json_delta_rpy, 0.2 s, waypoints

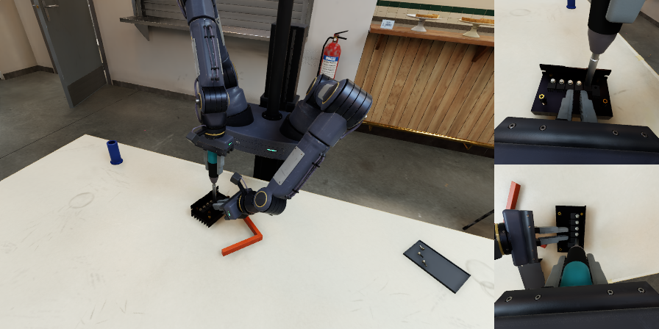R 405 -73 915, 2 1 -100, -18 -98 -1, 33. L 438 -42 795, -25 -79 -56, -95 30 0, 11. Base. Camera 1037 223 1420, -78 -24 -57, -33 94 6

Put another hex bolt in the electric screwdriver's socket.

{"right": {"position": {"x": 0.3, "y": -0.9, "z": 0.0}, "rotation": {"roll": -0.3, "pitch": -0.1, "yaw": -0.1}, "grip": 0.00}, "left": {"position": {"x": -0.7, "y": 1.0, "z": -3.5}, "rotation": {"roll": 0.7, "pitch": -0.2, "yaw": 0.0}}, "base": {"forward": 0.2, "left": 0.9, "turn_left": 0.0}}
